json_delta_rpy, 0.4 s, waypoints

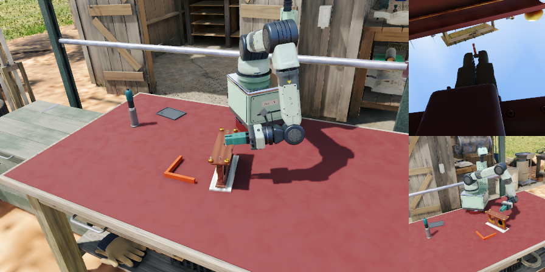R 274 356 178, 94 -33 -9, 34 94 0, 6. Camera 602 1271 760, -22 -84 -50, -95 29 -7

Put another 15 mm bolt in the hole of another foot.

{"arm": {"position": {"x": 17.4, "y": 47.0, "z": -4.6}, "grip": 0.00}}
